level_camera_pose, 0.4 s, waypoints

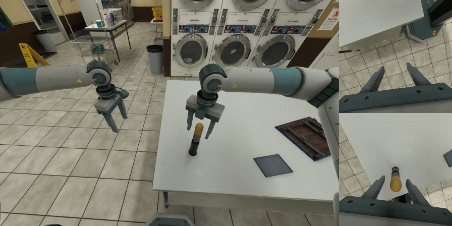R 129 446 341, 0 100 0, 84 0 -55, 76. L -242 461 404, 0 100 0, -23 0 -97, 80. Base. Camera 636, 0 70 72, 100 0 0
R532612335500600500584500445076 L439615351500600500477500403080 B500500500

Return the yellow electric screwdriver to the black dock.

R532591335500600500584500445081
